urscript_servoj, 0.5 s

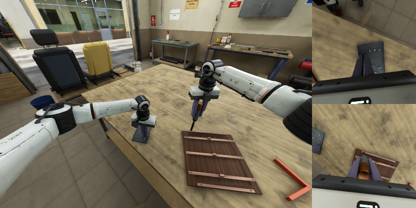R joints 89 12 -87 49 -93 92 22, 612 -124 932, 0 0 -100, 25 -97 0, 30. L joints 71 28 -88 77 -105 80 -131, 523 158 776, 0 0 -100, 2 100 0, 5. Torso joints 358. Base. Camera 155 17 1339, 77 15 -62, 20 -98 0
servoj([1.5600, 0.2095, -1.5123, 0.8466, -1.6174, 1.6033, 0.3840]) # right
rq_move(195) # right
servoj([1.2432, 0.4911, -1.5311, 1.3393, -1.8250, 1.3942, -2.2944]) # left
rq_move(245) # left
set_torso([0.358])
set_base([0.000, 0.000, 0.0000])

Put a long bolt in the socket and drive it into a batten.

servoj([1.5475, 0.2139, -1.5163, 0.8558, -1.6214, 1.5935, 0.3885]) # right
rq_move(254) # right
servoj([1.2403, 0.4993, -1.5331, 1.3599, -1.8282, 1.3942, -2.2813]) # left
rq_move(240) # left
set_base([0.000, 0.000, 0.0004])
